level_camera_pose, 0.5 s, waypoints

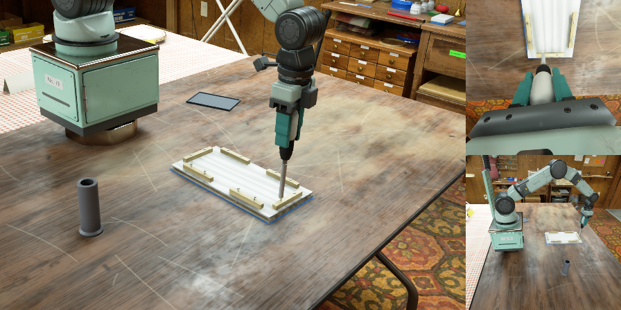R 134 476 1011, -1 100 1, 56 0 83, 35. Camera 655, 2 46 89, 100 -5 0
R533619503499600501556500583035

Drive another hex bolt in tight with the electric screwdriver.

R534618502500600500556500583025
